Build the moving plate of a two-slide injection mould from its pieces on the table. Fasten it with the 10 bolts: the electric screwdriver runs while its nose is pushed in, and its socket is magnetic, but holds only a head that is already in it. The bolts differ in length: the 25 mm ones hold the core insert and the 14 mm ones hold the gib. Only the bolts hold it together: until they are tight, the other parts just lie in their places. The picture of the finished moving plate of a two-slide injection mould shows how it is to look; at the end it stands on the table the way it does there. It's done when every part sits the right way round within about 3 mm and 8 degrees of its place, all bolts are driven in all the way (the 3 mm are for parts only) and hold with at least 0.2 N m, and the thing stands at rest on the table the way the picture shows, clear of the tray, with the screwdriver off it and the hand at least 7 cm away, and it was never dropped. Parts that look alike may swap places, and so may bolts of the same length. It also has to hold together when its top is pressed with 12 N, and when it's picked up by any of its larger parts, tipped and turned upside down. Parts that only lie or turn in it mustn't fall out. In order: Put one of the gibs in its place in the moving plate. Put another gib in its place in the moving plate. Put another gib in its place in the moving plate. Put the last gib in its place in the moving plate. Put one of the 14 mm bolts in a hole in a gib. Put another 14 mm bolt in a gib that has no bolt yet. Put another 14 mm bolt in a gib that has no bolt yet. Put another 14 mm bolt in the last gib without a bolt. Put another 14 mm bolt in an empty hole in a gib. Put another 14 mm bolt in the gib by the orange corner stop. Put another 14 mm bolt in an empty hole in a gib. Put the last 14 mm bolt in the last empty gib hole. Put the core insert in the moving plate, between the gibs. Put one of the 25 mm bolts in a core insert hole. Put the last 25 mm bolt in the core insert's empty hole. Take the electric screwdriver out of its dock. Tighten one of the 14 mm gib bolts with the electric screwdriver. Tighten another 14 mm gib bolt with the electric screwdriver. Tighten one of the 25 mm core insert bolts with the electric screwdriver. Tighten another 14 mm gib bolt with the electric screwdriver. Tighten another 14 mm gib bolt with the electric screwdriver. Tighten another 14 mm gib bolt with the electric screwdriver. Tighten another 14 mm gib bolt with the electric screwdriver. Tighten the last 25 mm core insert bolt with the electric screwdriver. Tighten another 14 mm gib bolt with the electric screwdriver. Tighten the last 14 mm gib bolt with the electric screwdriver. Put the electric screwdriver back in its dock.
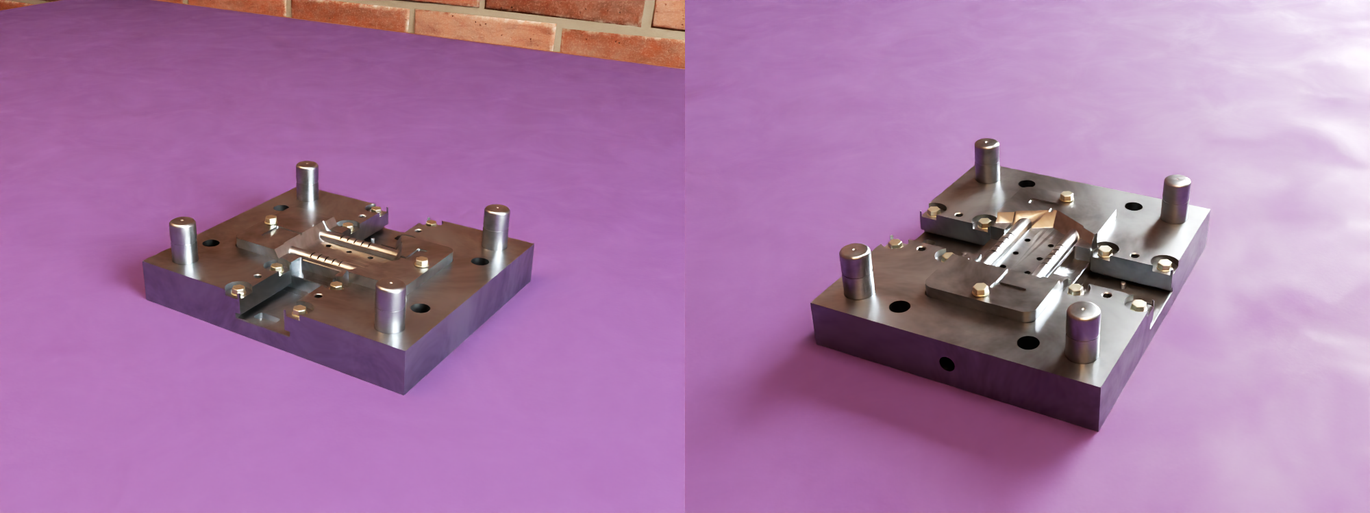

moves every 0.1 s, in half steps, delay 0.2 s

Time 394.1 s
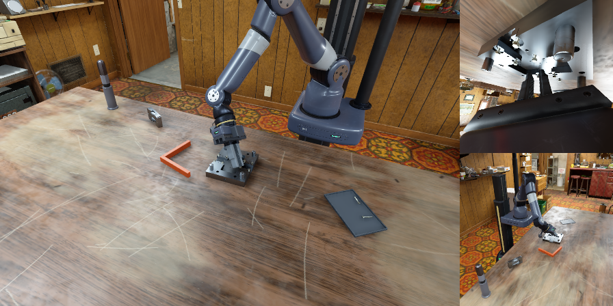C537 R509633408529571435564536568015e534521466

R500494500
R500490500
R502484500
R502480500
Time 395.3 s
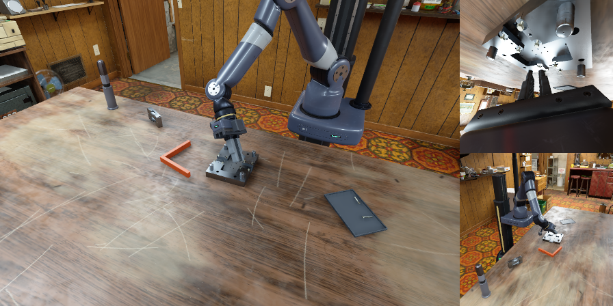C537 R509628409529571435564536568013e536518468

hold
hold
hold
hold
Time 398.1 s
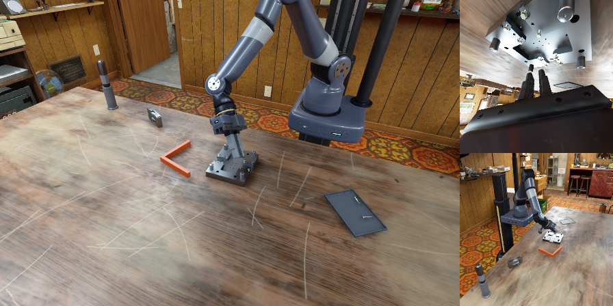C537 R509622409529571435564536568013e537513468

R500462502e492456496
R500478500
hold
hold
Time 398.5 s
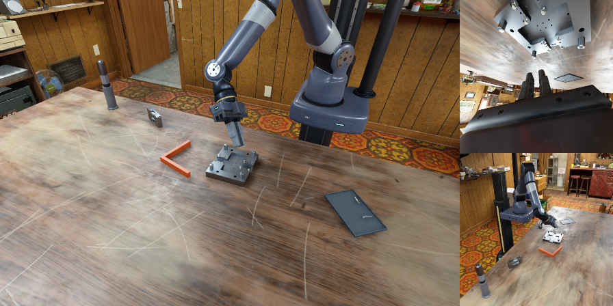C537 R509612409529571435564536568013e537503468

hold
hold
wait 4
B501498500
B504492500
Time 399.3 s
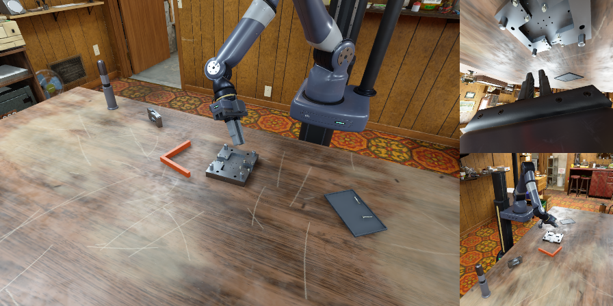C537 R509611408529571435564536568013e537502468

B509482500
B515471500
B520462500
B523454499
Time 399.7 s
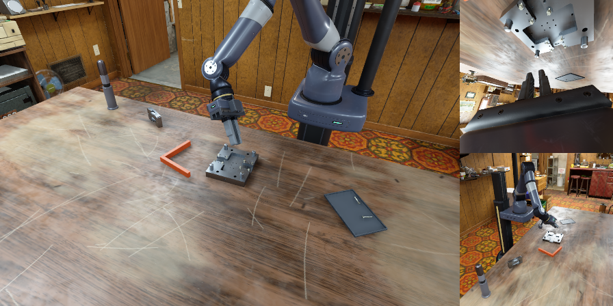C537 R505611408529571435564536568013e533502468

B526449499
B528444500
B529443500
B528444499
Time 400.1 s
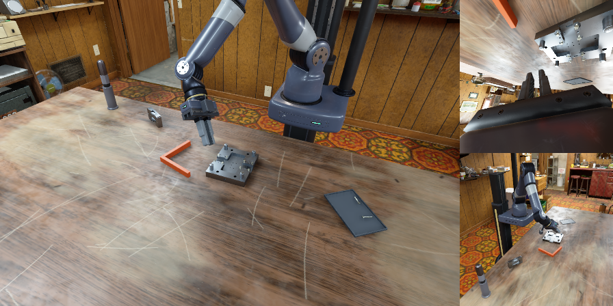C537 R483611407529571435564536568013e511502467

B527446499
B525451500
B521459500
B516468500
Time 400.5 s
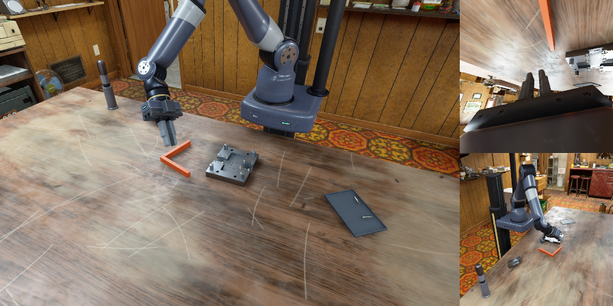C537 R455611406529571435564536568013e484502465

B512477500
R504498502 B507487500
hold
hold
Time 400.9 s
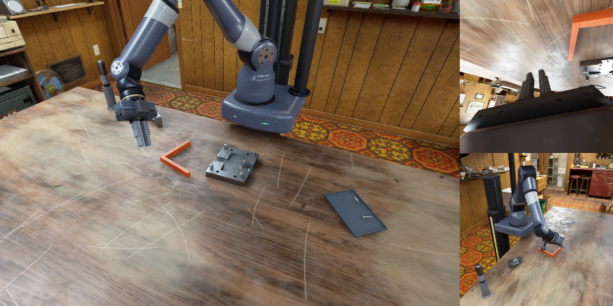C537 R438612405529571435564536568013e467502464

hold
hold
hold
hold
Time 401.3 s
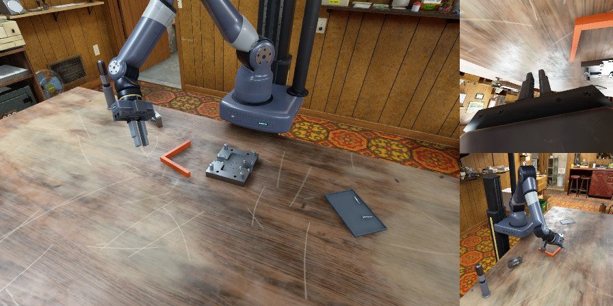C537 R438611405529571435564536568013e466502464

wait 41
R500498504502502500507
R500496508504504500500
R499492514508508498508
R497488524514514495500
R495486532520518495507
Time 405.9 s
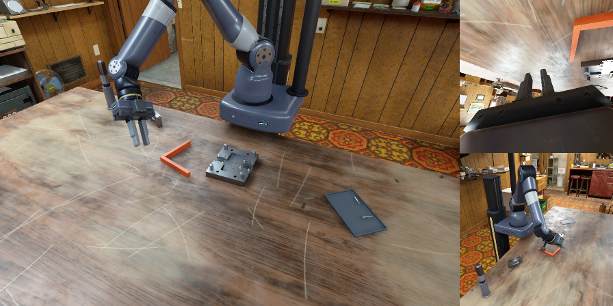C537 R437611406528571436565535567020e467501465

R494486538524522495500
R494490540526524493507
R494492542526526493500
R494492542526524493507
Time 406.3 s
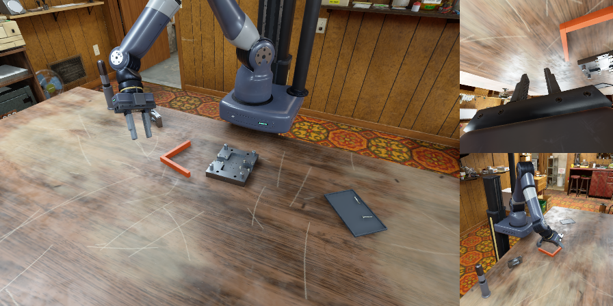C537 R436609412522579443575524562034e471497468

R494492542526524493500
R494494542528524493507
R492494542528524493500
R492496542526524493507
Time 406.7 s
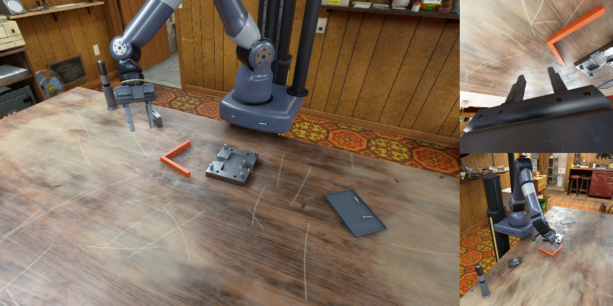C537 R435607421517588455586508550048e476493470

R494498542526526493500
R494498542526526493507
R494500542526524493500
R492500542528524493507
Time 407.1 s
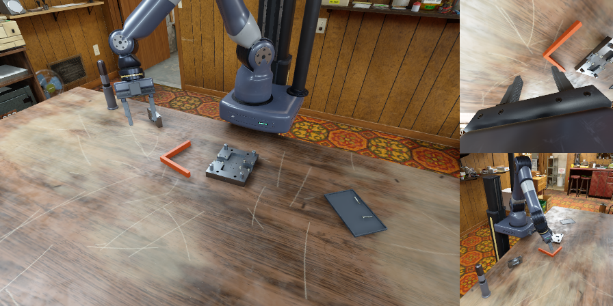C537 R433606430515594471594495533062e478491471

R492502542528524493500
R492502542526524493507
R494502542526524493500
R494504542526524493507
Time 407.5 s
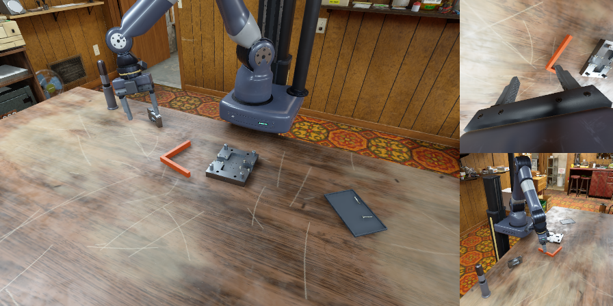C537 R431607440516598487598485513076e478491472

R494504542526524493500
R494506544526524493507
R494506542528524495500
R494510542528524493507
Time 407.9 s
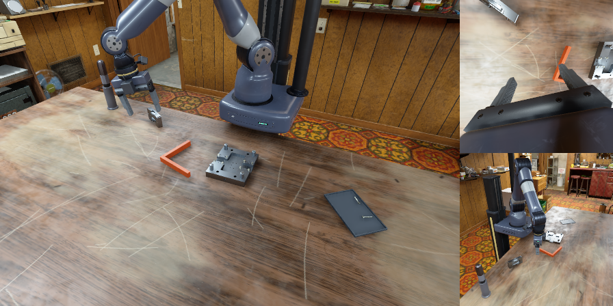C537 R429607449521598503597479491090e475493471

R492510542526524493500
R494512544526524493505
R496510540526524493500
R496512540526524493500
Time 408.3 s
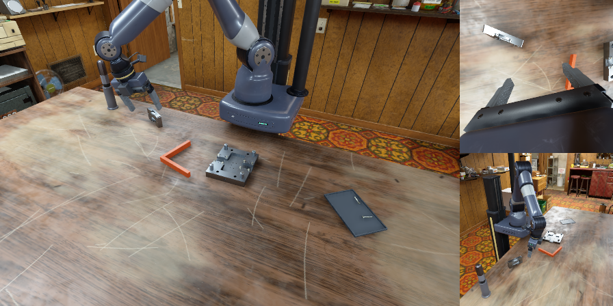C537 R427609458528594518592479468104e470497470

R494512542526524493500
R494514544526524493500
R496516544526524493500
R496516544526524493500
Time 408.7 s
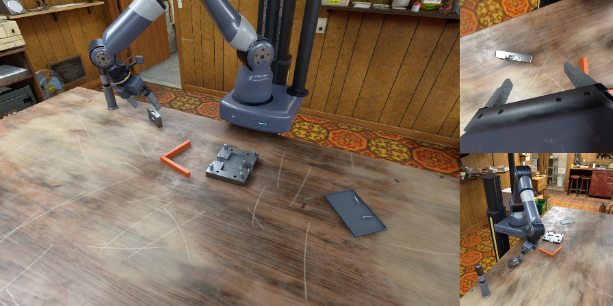C537 R426612467537588530584482448109e463503470

R494516544526524493500
R494520542526522495500
R496522538524520495500
R497522530520518495500
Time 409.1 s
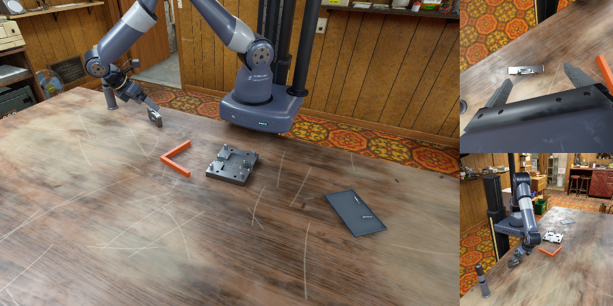C537 R424616477548579538571490431109e455511472

R497524522514512495500
R499522512508506498500
R500516506
R500508502
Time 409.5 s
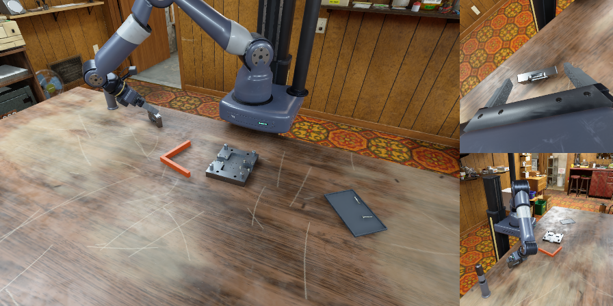C537 R423621484556571543561499421109e448519473

R502502500500500500500
hold
hold
hold
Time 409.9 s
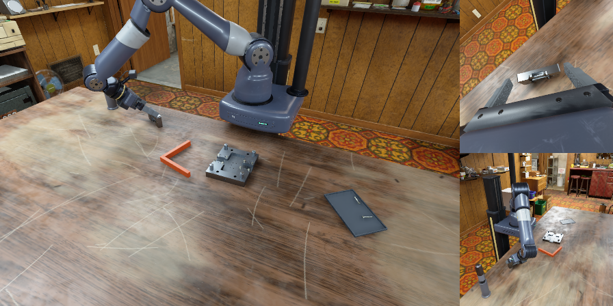C537 R423623485557570543560500420109e447522473

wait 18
R500502500
R500508500
R502516500
R502526500
R500532500
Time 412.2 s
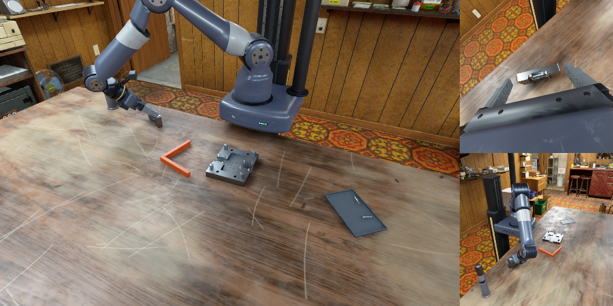C537 R423624484557570543561500420109e447522473

R500532500
R500528500
R502524500
R502516500
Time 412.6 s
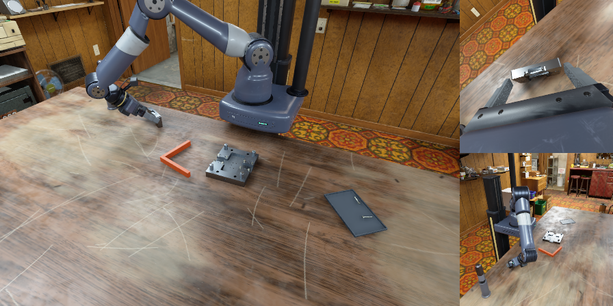C537 R423631484557570543560500420109e444527472

hold
R502500500
R502500500498502502460
R502500500498502502460
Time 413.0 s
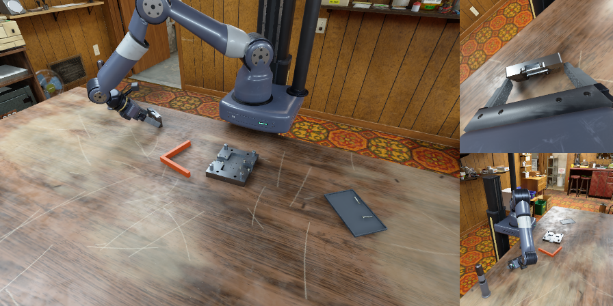C537 R423634484557570543561500420109e443529472

R502498500500500500460
R502498500500500500490
R502498500500500500490
R502498500500500500490
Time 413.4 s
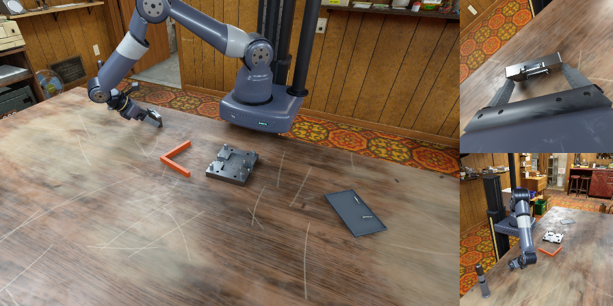C537 R423635484557571542560500420100e443529472

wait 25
R502496500
R502492500
R504484500
R506472498498498498500
R510462492494494498500
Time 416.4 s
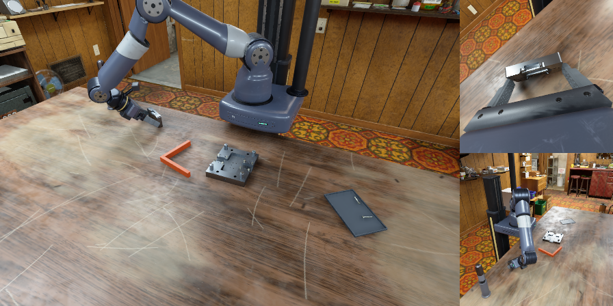C537 R423634484556571542560500420100e443528472

R519460483490488496500
R529464475484484497500
R537472468478480497500
R542476466476478495500
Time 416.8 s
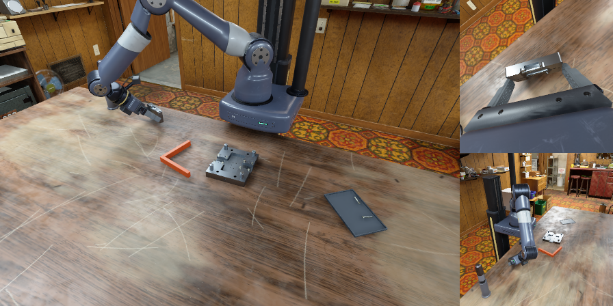C537 R425628482555572541564495423100e447522472

R542478464474476495500
R540480464474476495500
R542482464474478495500
R544482464474478495500
